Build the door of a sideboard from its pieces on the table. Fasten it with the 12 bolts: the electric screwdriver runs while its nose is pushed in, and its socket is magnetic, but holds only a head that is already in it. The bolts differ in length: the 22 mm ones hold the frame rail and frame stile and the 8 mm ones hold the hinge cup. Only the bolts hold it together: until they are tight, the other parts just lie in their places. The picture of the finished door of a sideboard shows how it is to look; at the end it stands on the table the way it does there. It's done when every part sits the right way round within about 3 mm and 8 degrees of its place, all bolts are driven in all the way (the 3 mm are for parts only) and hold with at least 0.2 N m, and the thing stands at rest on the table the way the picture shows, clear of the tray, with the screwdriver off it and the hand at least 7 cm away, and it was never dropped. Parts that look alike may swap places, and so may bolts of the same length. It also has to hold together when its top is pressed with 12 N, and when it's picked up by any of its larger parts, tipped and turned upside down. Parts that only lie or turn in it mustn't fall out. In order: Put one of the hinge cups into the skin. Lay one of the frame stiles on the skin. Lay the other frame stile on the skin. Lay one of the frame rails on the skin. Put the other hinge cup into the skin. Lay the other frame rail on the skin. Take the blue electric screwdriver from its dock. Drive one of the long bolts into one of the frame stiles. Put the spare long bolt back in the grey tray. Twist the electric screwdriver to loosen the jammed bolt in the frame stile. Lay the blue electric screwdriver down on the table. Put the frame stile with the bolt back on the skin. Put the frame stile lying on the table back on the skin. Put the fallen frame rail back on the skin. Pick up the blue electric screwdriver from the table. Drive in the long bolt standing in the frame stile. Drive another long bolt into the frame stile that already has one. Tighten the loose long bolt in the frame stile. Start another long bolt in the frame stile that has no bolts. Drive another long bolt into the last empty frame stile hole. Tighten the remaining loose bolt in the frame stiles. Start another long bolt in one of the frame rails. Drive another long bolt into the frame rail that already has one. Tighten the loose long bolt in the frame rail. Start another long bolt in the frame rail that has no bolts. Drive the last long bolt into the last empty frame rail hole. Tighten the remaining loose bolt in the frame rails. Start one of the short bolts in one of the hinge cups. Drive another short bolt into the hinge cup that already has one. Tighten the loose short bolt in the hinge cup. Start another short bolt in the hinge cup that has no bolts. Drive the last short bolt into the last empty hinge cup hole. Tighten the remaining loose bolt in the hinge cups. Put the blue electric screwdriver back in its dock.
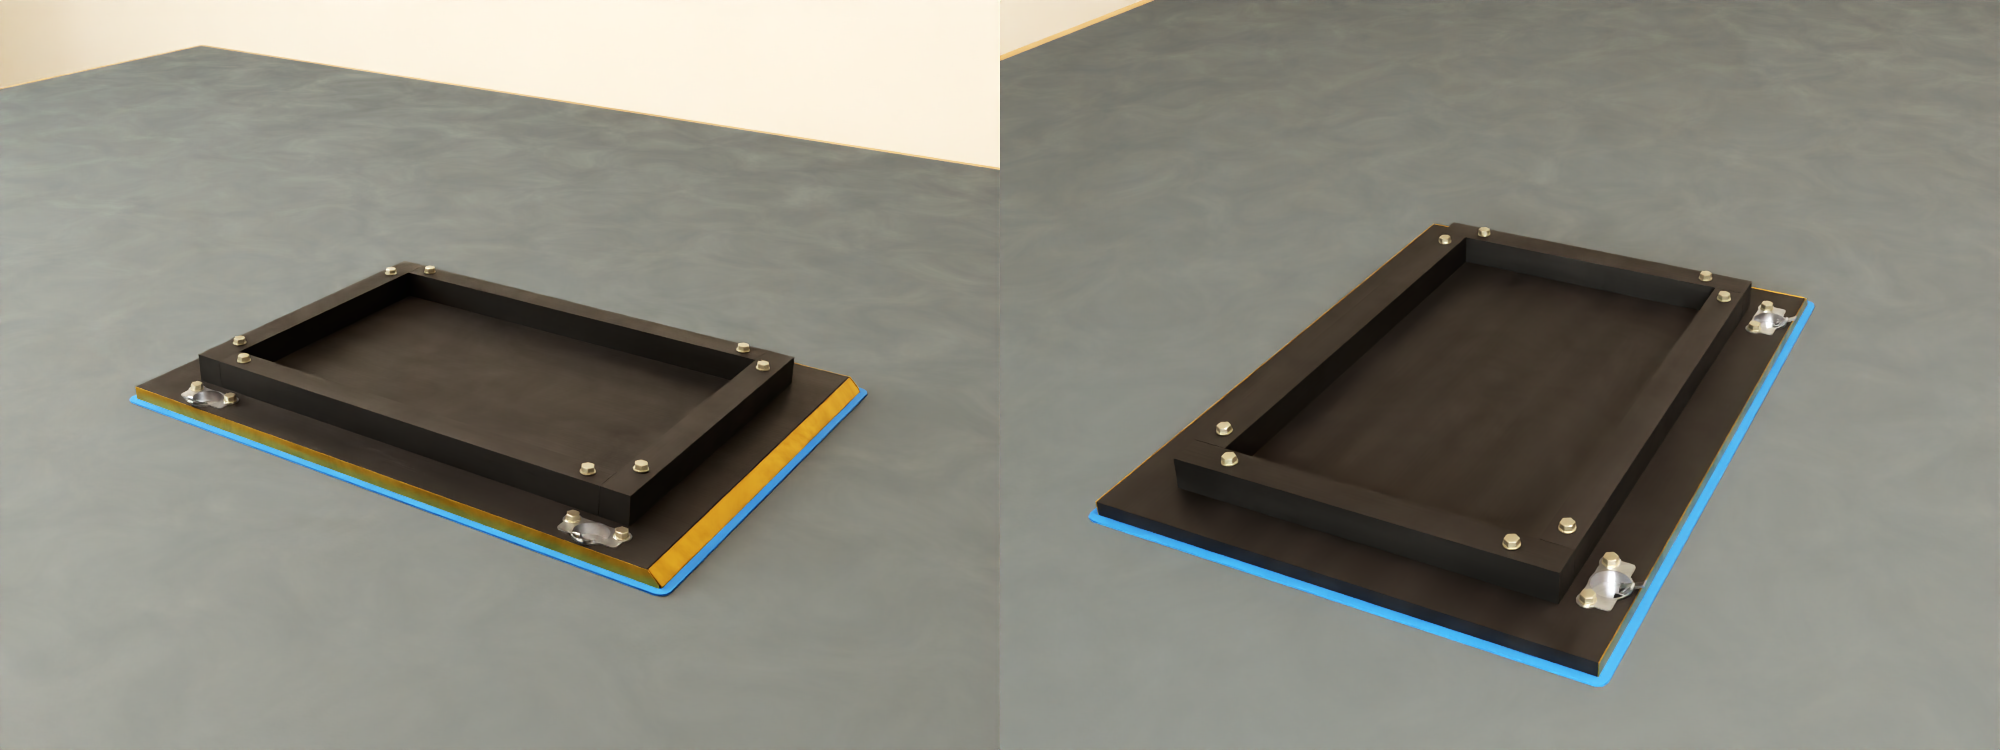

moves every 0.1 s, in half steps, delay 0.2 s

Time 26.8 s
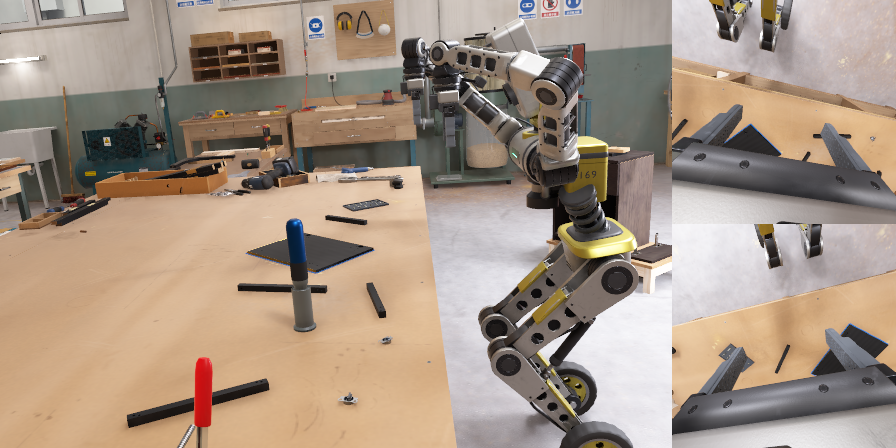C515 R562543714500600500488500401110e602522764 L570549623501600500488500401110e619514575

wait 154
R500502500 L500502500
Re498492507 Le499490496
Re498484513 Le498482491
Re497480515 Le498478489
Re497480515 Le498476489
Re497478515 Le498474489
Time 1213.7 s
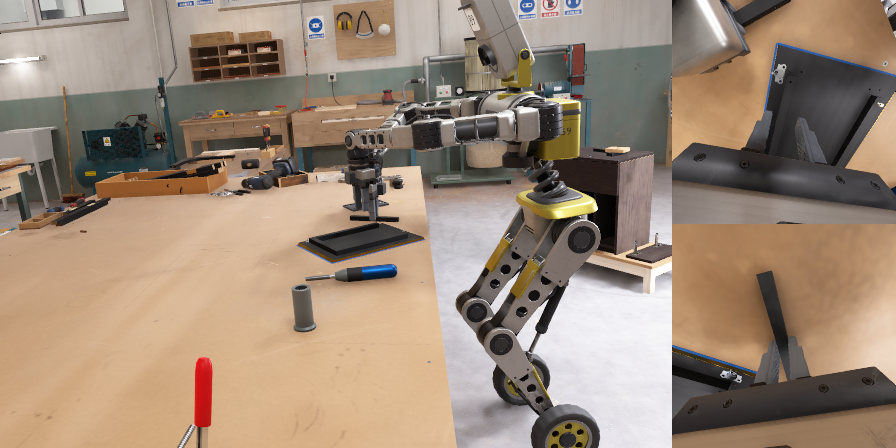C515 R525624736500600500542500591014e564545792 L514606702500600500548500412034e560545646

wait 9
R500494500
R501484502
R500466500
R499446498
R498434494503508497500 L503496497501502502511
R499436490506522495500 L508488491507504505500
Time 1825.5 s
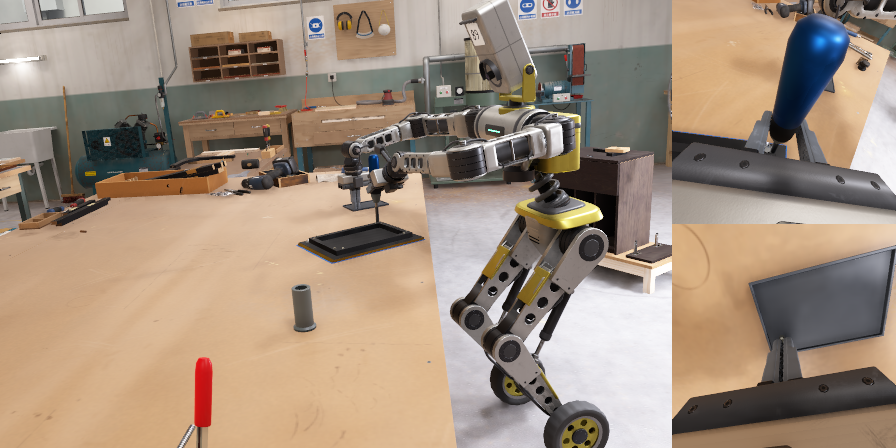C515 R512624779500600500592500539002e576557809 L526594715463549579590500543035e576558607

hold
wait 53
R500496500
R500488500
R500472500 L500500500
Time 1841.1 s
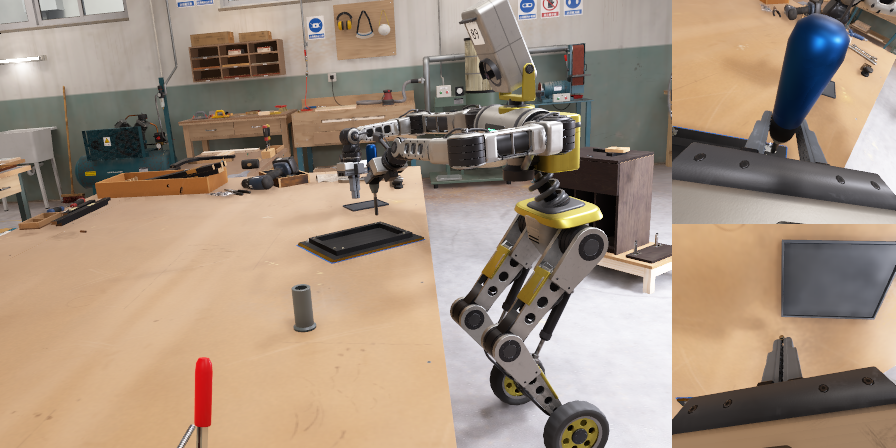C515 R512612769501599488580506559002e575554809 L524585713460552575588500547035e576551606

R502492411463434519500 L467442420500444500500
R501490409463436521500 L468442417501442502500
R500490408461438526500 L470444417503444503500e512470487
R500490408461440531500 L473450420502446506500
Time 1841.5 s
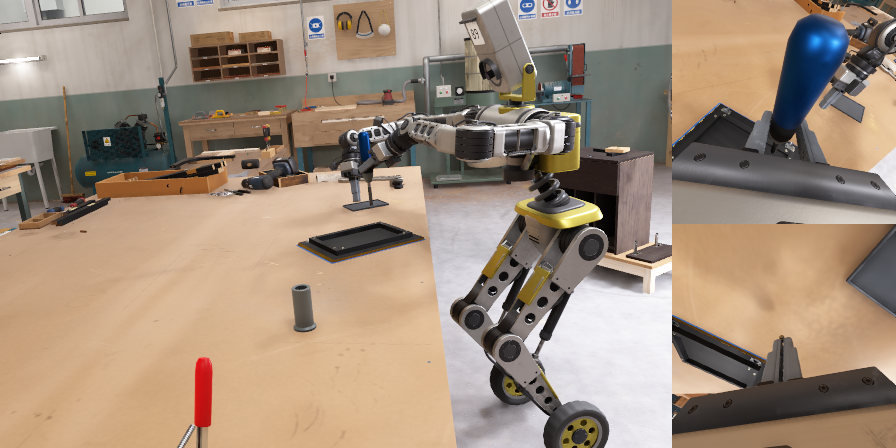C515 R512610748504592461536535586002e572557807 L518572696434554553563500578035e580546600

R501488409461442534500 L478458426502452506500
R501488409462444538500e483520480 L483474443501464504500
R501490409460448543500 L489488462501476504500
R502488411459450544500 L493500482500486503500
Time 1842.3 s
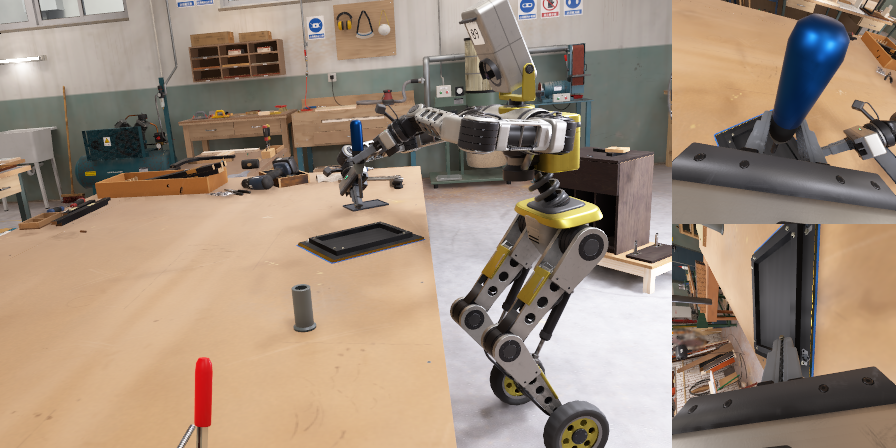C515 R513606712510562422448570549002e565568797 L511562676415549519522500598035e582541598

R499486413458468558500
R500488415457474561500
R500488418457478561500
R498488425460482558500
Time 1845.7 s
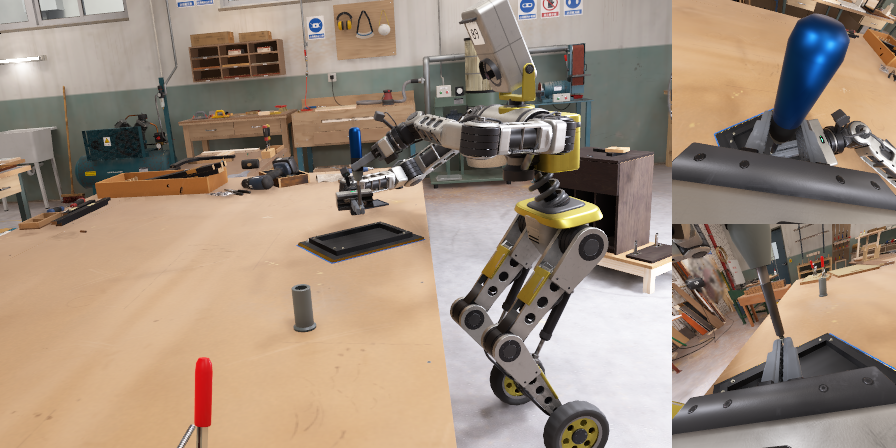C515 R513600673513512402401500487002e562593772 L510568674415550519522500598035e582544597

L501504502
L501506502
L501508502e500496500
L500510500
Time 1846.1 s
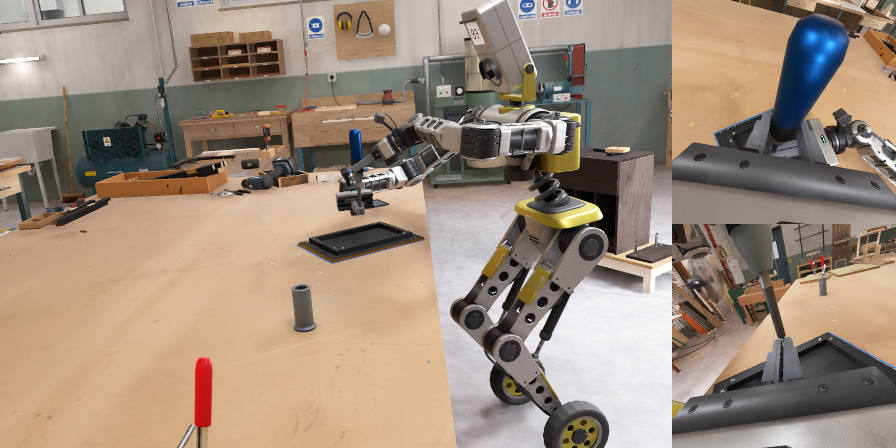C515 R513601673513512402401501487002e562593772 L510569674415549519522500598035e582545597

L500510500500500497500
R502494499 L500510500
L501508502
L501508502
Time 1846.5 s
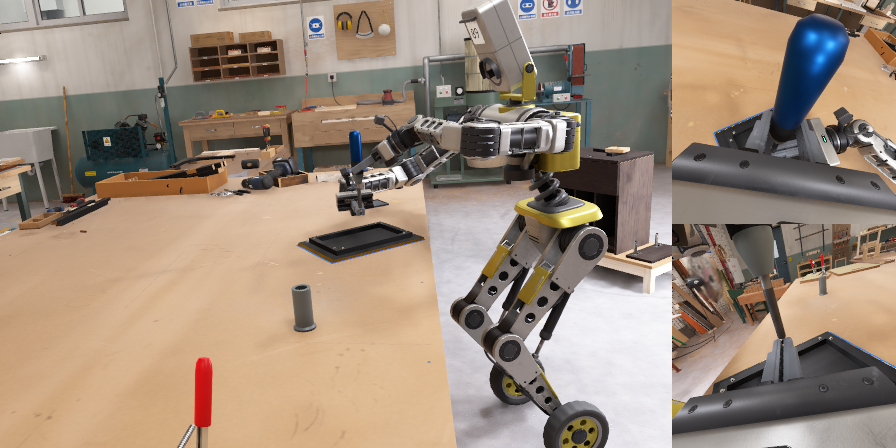C515 R513601673513513402401501487002e562593772 L510570674415550519522500598035e582545597

hold
hold
L500504500
L500502500
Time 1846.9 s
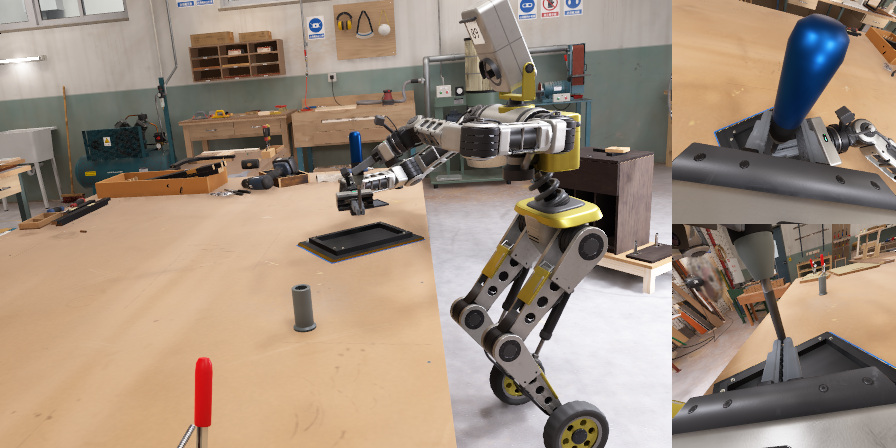C515 R513601673513513402401501487002e562593772 L510570674415550518522501598035e582545597

L500498500
R500496500498500501507 L501498502
R500496500 L501498502501500502500
hold
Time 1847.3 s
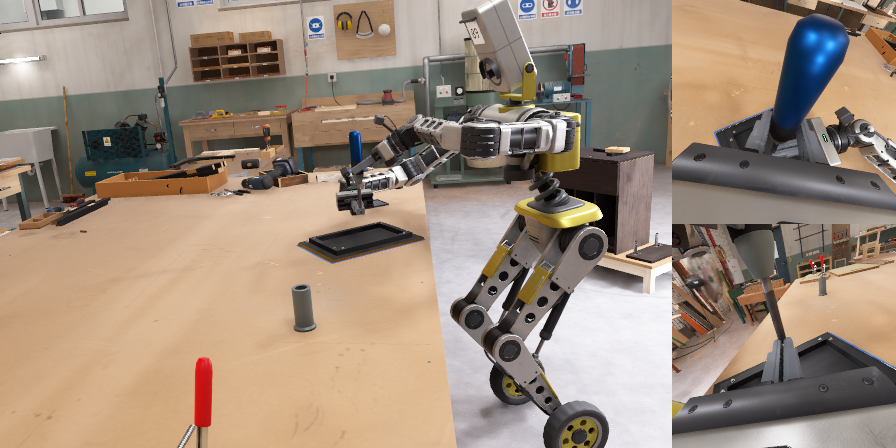C515 R513600673513512402401501487002e562593772 L510570674415550519522500598035e582544597

hold
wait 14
R502498499499500498514
R502498499499500498512
hold
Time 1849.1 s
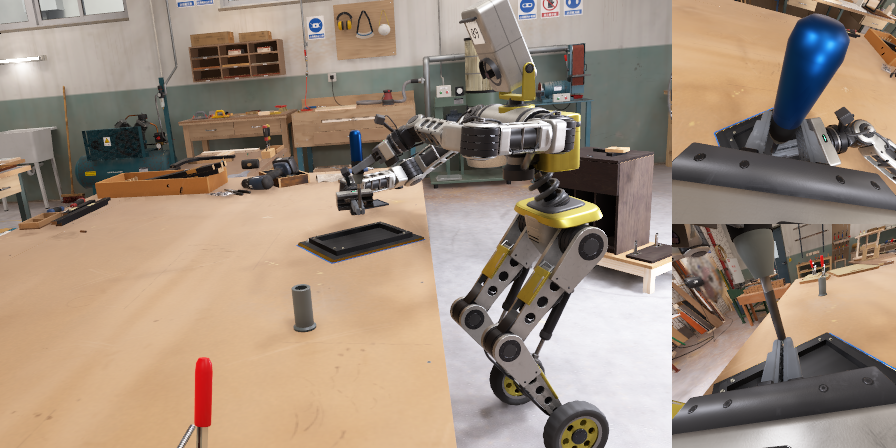C515 R513600673513512402401500487002e562593772 L510569674415549519522501598035e582545597

hold
hold
L499492498
L500492500
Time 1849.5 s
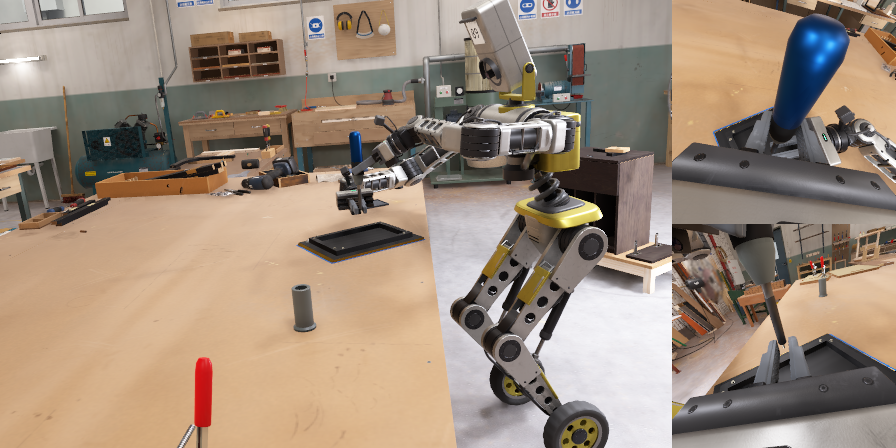C515 R513600673513512401401500487014e562593772 L510570674415550519522500598035e582545597

hold
L501496502
hold
hold
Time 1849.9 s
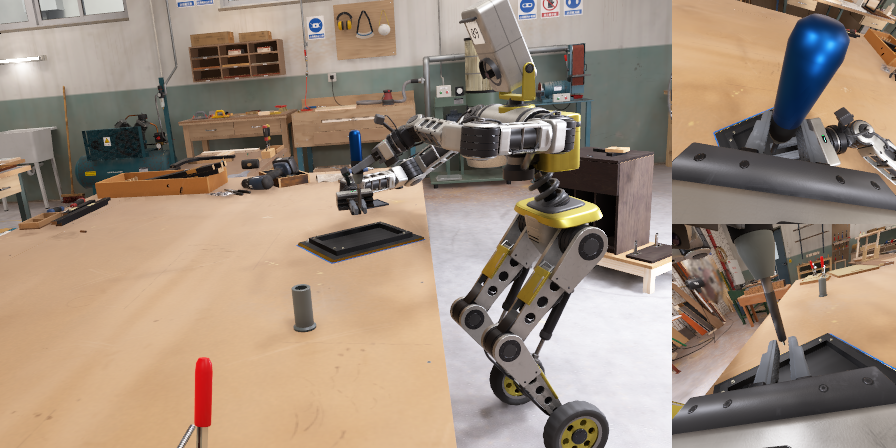C515 R513600673513512401401501487014e562593772 L510569674415550519522500598035e582545597

hold
hold
hold
L502498499
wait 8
R500500506 L500496500
R498498513 L500494500
R499498530503500503500 L500492506500504500500
R502496551511498506500 L502492514500510500500
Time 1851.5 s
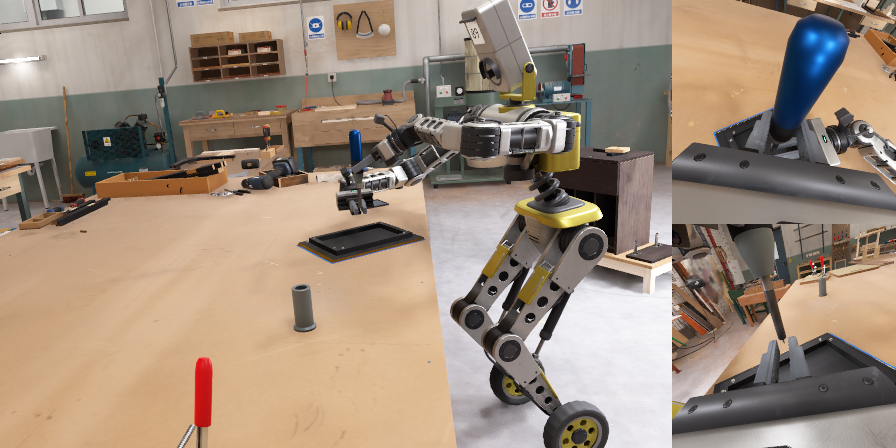C515 R513600673513512402401501487014e562593773 L510569674415550519522500598035e583544597

R508496573520498511500 L505500533499522498500
R518494588533496519500 L510516557497540497500
R529498597542494524500 L516530579499556496500
R534500603548490525500 L522538595500568497500e491508514
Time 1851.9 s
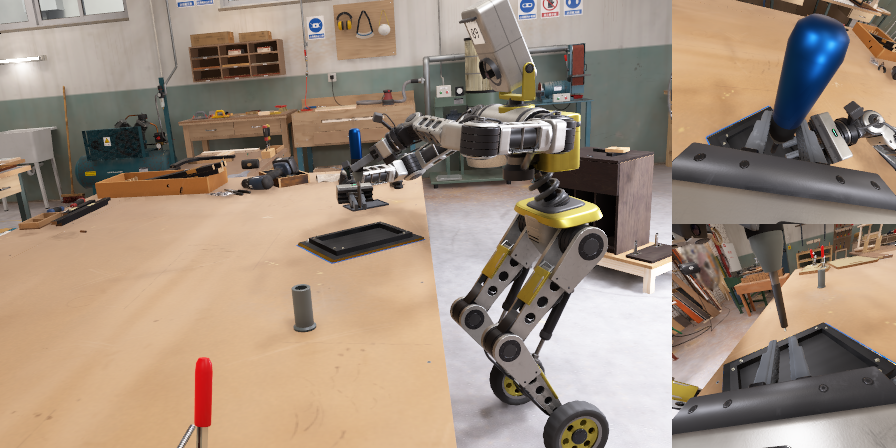C515 R514600686512523403401496486014e564589781 L510569679419551529533500594035e582544597

R535500602549488526500 L523540597500572500500
R534500600548488525500 L519538586503564503500
R534500600548486522500 L516536571505554503500
R535500605550484521500 L510536552505540503500
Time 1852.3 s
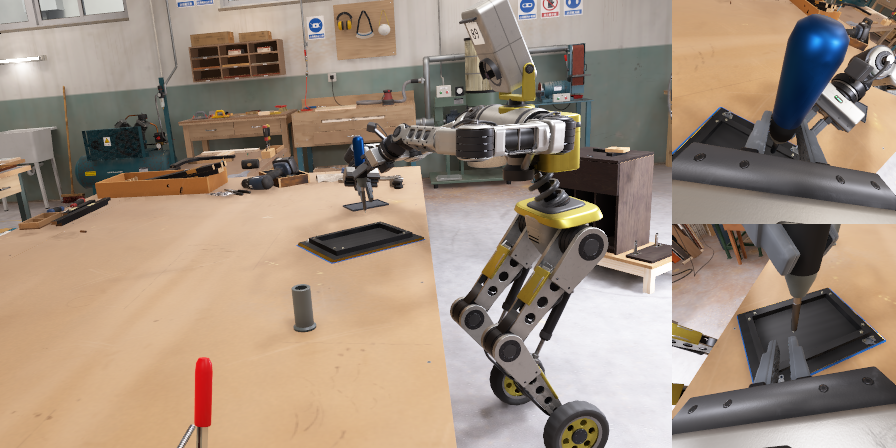C515 R520599707510557418404483476014e569576797 L514577699442553563574500568035e580546600

R536498609551482519500 L505534533505524503500
R535498610554480519500 L502526514503512503500
R532498610553478518500 L501514504500504500500
R533496609553476515500 L500504500
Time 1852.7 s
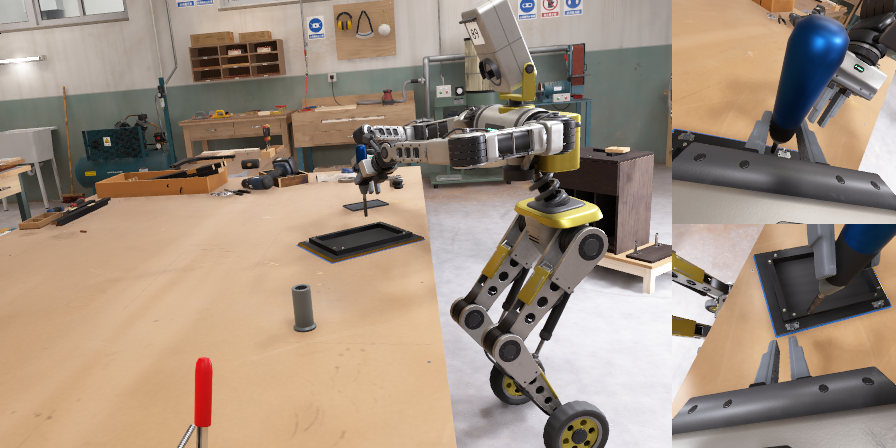C515 R528599730507583445411480459014e576565808 L516585709459549577588500547035e577551605

R533494609553476512500
R532492602549478511500
R528494587542482509500 L502498499
R518494561531488505500
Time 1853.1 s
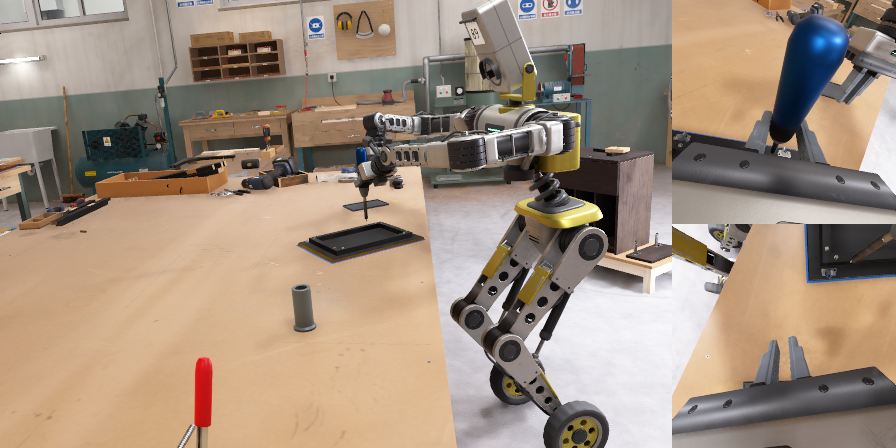C515 R534598753502598481421490439014e582558813 L516587709460550577589500546035e577553606

R509496535518492500500
R505498515507496499500
hold
hold
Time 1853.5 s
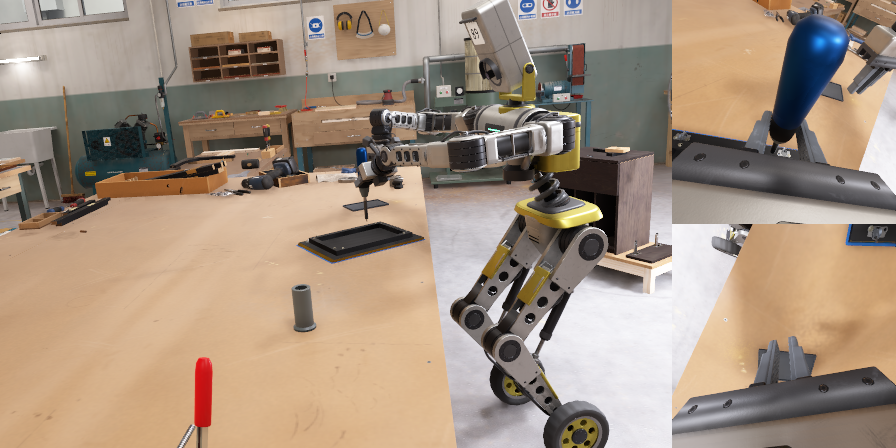C515 R538597765500600500427500432014e587556816 L516587709460550577589500546035e577553606

hold
hold
hold
hold
hold
hold
R500500500
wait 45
L503498503
L507498505
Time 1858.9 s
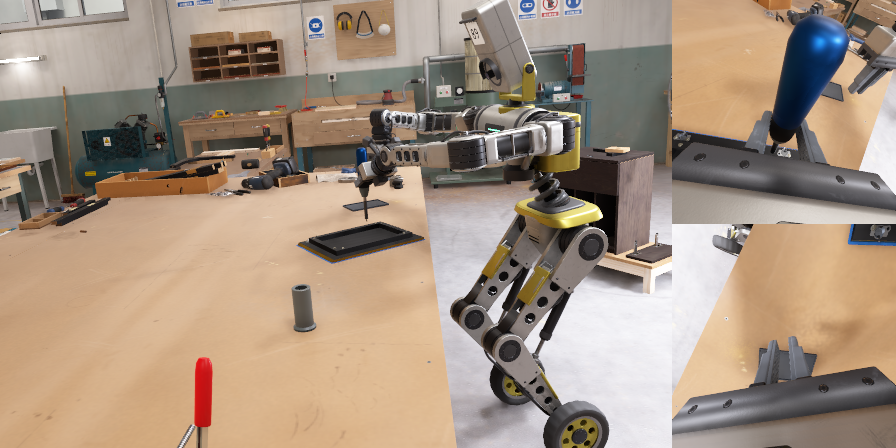C515 R538597765500600500427500432014e587555816 L516587709460550577589500546035e577553606

L512500508
L515502511
L513506512
L510508512
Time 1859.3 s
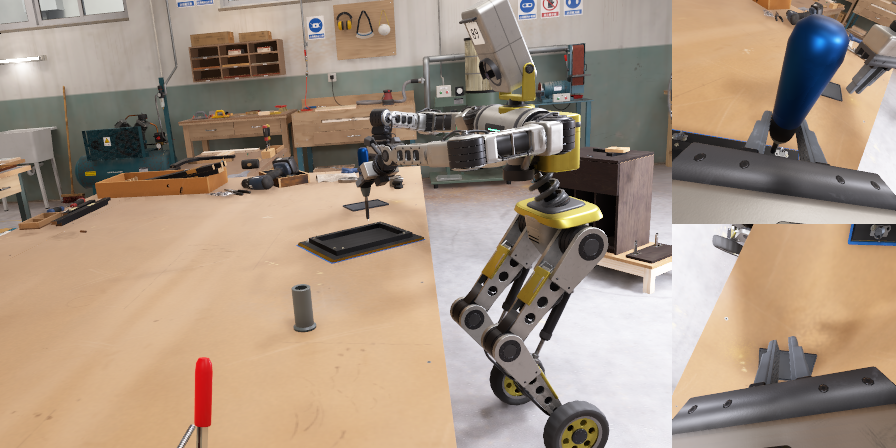C515 R538597765500600500427500432014e587555816 L517587710460550577589500546035e576552606

L507512508
L504514505
L501514502
L500512500
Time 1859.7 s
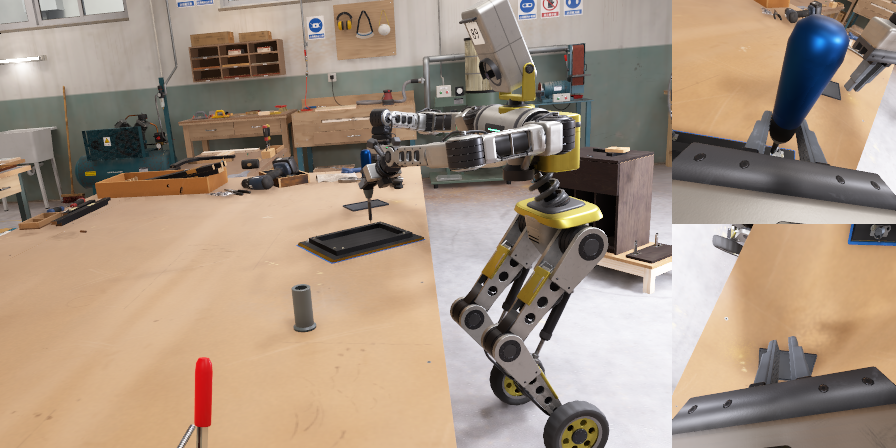C515 R538597765500600500427500432014e587555816 L520589712460550577589500546035e576553607

L499510498
L499506498
L500504500
L502504499e498496501
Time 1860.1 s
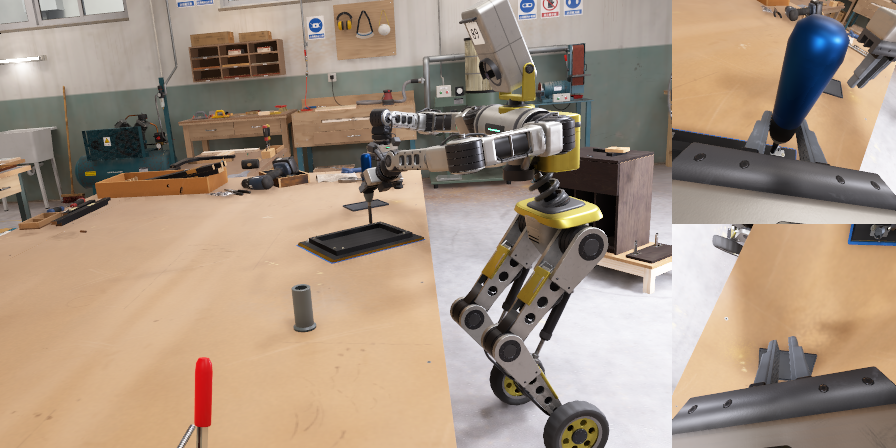C515 R538597765500600500427500432014e587555816 L519592712460550577589500546035e576554607

Re500498500
hold
L500498500
hold
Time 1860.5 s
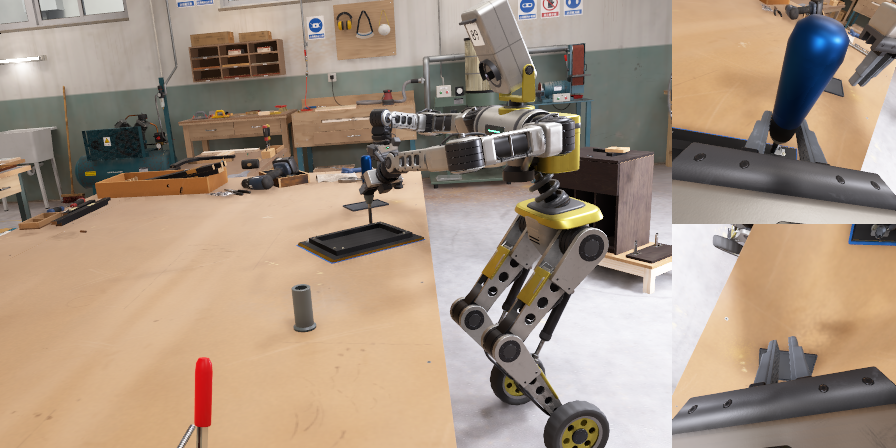C515 R538597765500600500427500432014e587556816 L520593712460550577589500546035e576554608

hold
L503498500
hold
hold
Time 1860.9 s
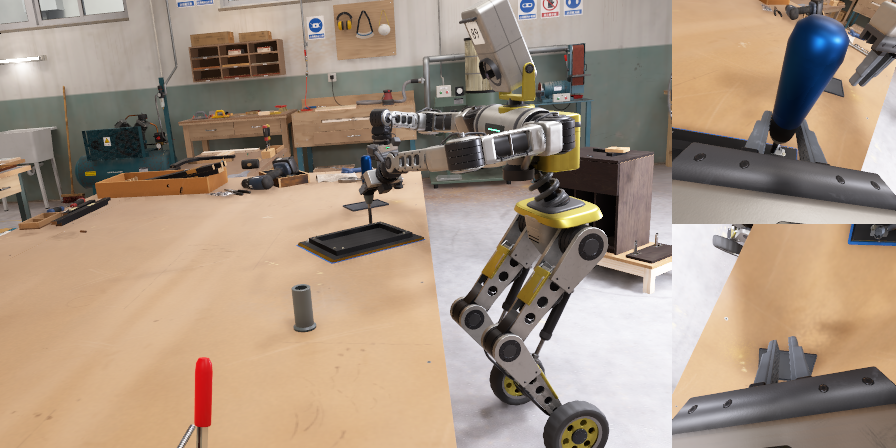C515 R538597765500600500427500432014e587555816 L520593712460550577589500546035e576554608

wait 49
L500498497
hold
hold
hold
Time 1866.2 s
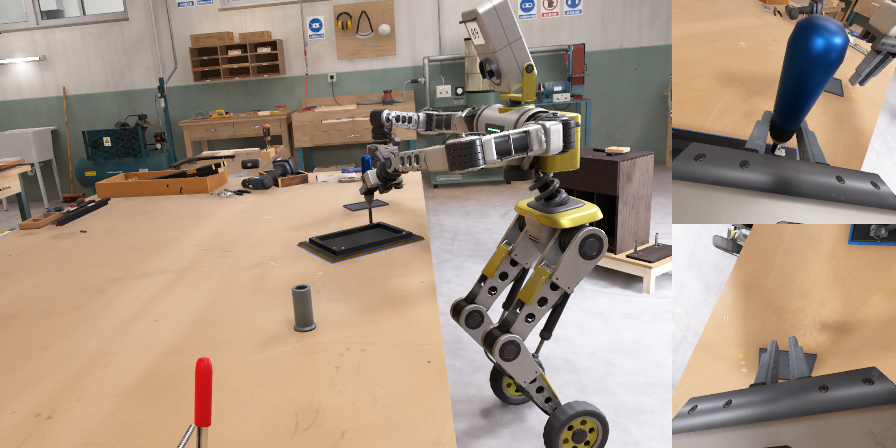C515 R538597765500600500427500432014e587555816 L520593712460550577589500546035e576554608

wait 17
L500500500
hold
L500500500
hold
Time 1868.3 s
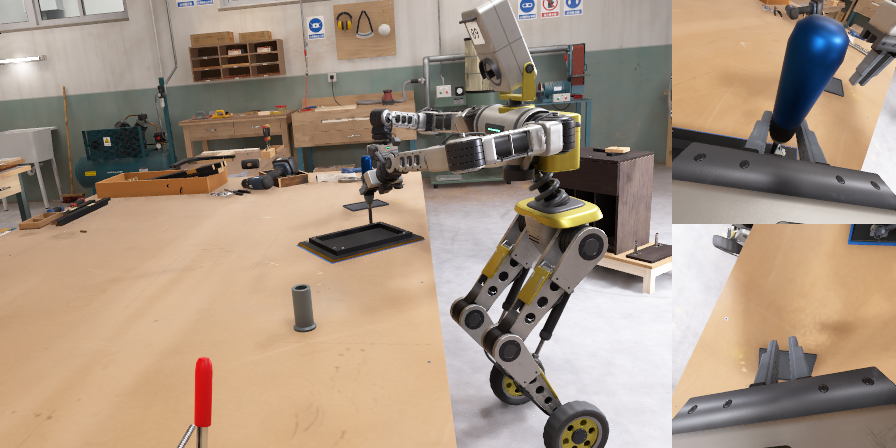C515 R538597765500600500427500432014e587555816 L520594712460550577589500546035e576554607

L502500499
L502502499
hold
L500504500
hold
L499506498
L499508498
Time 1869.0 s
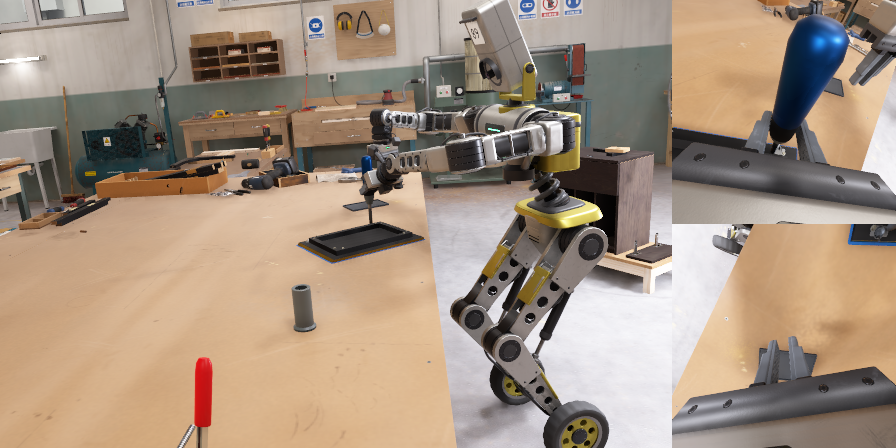C515 R538597765500600500427500432014e587555816 L520594712460549577589500546035e576554607

L499510498499500498500
L500510500
L500512500
L500512500497500500500
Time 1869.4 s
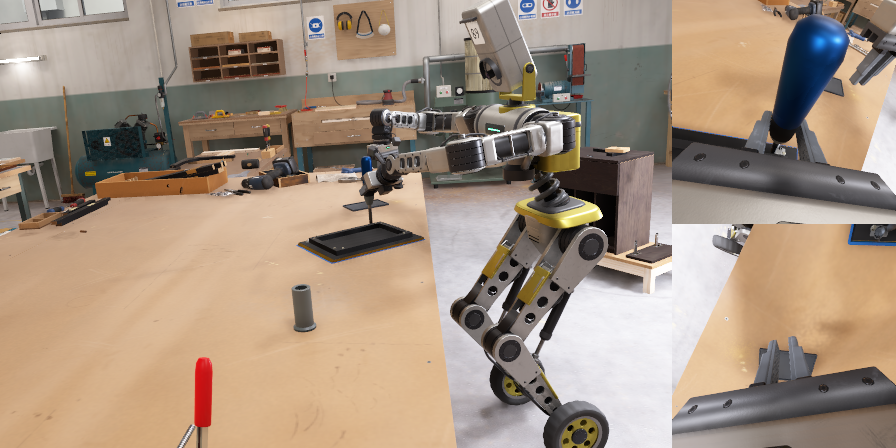C515 R538597765500600500427500432014e587555816 L520594712460549577589499546035e576555607

hold
hold
hold
hold
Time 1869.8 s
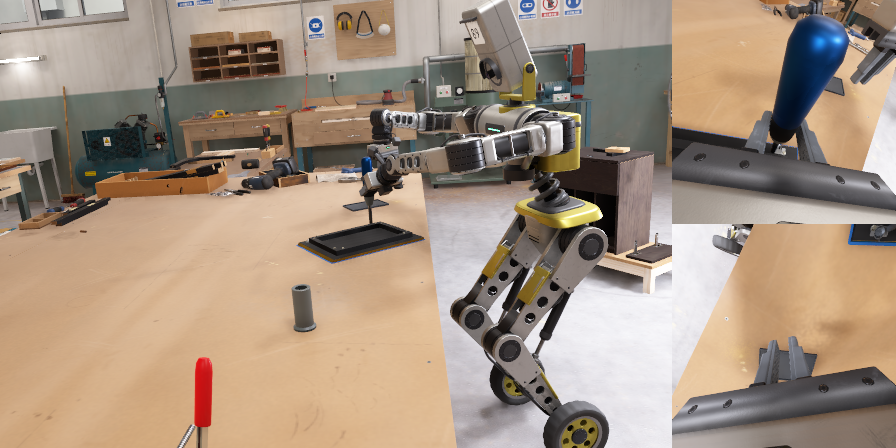C515 R538597765500600500427500432014e587555816 L520595712460549577589500546035e576555608

hold
L500510497
hold
L499510498496500498500
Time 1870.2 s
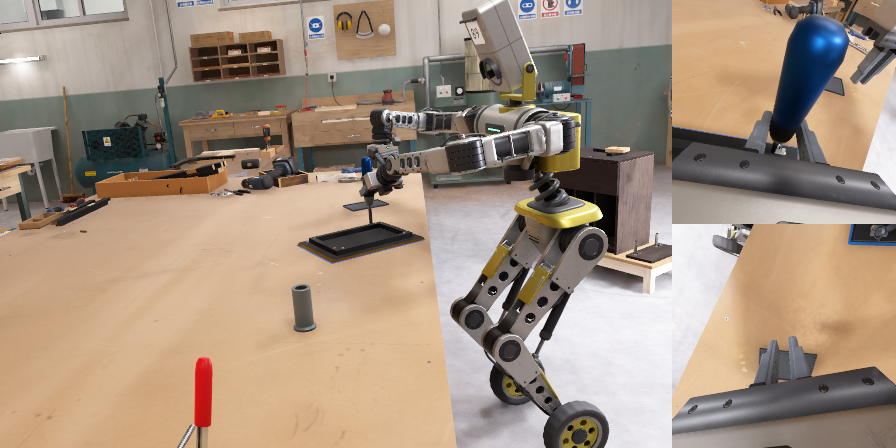C515 R538597765500600500427500432014e587555816 L520595712460549577589500546035e576555608

L499510498
hold
L500510497
hold
